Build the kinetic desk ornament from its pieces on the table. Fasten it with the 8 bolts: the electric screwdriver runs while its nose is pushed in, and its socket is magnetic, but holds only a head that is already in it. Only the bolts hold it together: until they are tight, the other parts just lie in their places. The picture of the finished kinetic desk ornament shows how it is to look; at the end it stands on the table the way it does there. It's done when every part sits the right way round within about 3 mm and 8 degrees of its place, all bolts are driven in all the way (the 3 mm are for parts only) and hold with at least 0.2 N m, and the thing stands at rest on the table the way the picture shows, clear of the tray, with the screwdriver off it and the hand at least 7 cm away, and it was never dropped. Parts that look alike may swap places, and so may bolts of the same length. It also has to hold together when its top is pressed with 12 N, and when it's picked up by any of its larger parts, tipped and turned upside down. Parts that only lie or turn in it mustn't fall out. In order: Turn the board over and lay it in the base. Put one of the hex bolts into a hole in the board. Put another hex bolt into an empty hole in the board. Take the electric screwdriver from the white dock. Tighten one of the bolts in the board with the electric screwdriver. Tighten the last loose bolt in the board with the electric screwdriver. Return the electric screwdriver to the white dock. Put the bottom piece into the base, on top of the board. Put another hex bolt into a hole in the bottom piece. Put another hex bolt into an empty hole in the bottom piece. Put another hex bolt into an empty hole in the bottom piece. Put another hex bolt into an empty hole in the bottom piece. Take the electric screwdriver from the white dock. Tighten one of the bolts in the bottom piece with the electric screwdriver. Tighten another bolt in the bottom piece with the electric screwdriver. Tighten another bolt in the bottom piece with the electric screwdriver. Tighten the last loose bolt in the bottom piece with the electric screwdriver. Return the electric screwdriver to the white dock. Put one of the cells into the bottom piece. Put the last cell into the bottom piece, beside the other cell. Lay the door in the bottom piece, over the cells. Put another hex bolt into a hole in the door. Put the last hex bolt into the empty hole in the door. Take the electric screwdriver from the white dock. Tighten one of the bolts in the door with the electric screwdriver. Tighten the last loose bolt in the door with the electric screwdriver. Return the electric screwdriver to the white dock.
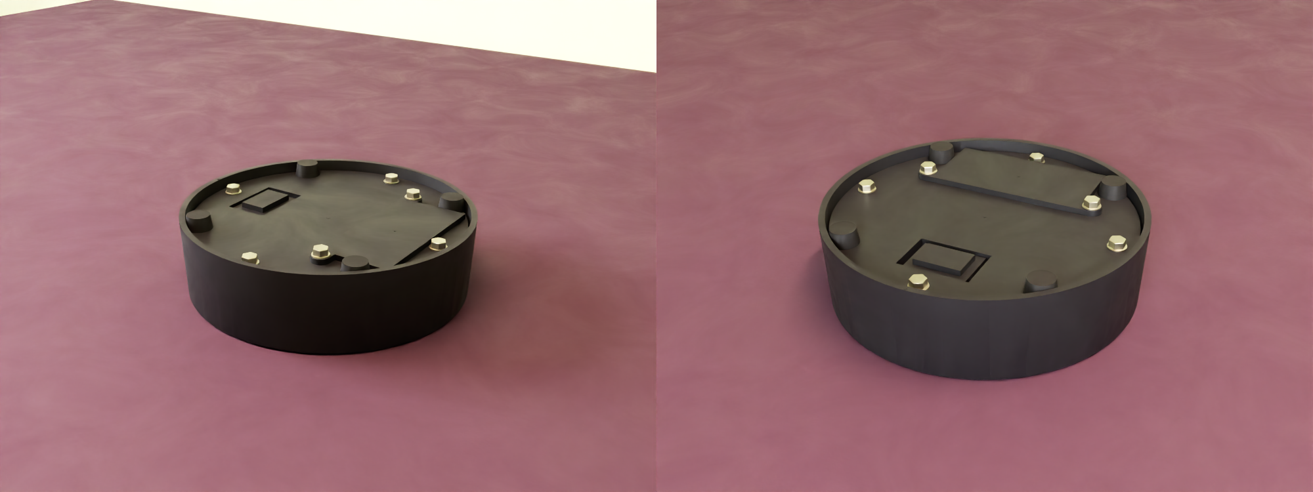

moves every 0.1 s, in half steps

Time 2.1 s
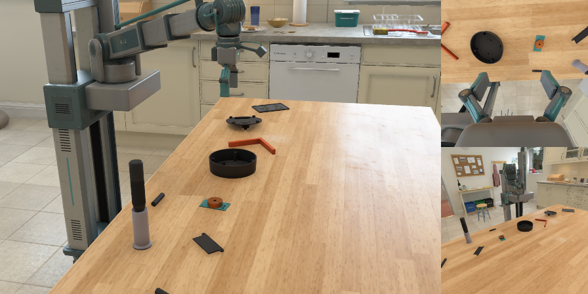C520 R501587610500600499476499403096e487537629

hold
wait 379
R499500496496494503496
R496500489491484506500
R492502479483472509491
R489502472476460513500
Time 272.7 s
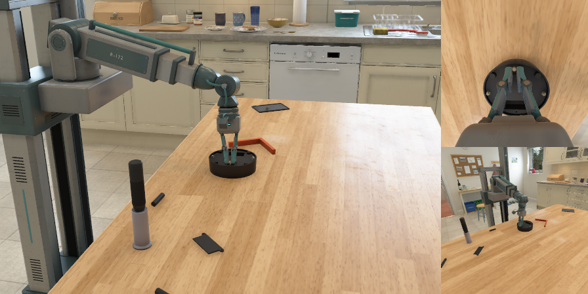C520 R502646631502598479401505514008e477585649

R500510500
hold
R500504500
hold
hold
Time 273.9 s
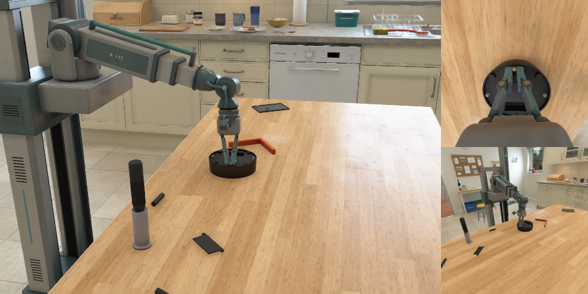C520 R502647631502598479401505514008e477586649

hold
hold
hold
hold
hold
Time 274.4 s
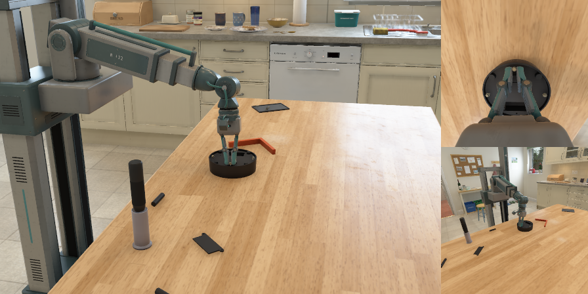C520 R502647631502598479401505514008e477586649

hold
R498502500
hold
hold
hold
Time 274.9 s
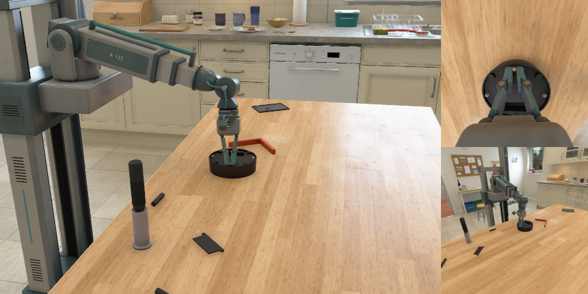C520 R502648631502598479401505514008e477586650

hold
hold
hold
hold
hold
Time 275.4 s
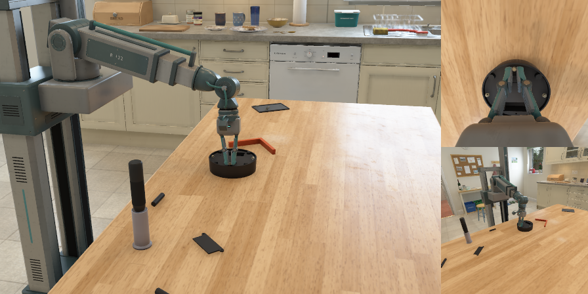C520 R502648631502598479401505514008e477586650

hold
hold
hold
hold
hold
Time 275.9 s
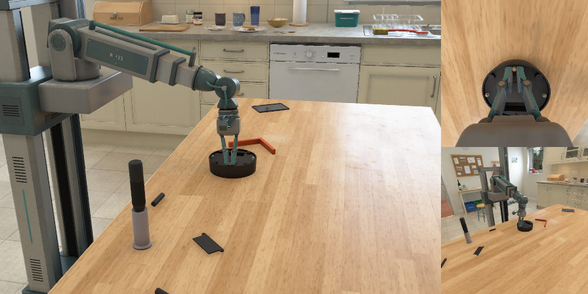C520 R501648631502598479401505514008e477586650

hold
hold
hold
R500500500500500500514
R500500500500500500506
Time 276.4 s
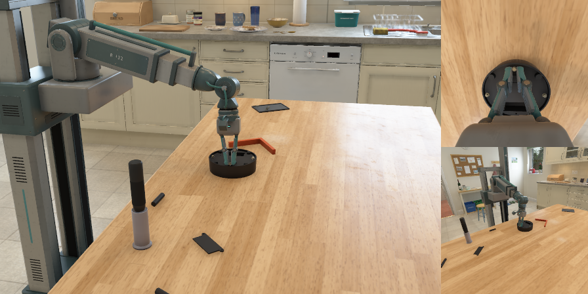C520 R501648631502598479401505514009e477586650

hold
hold
hold
hold
hold
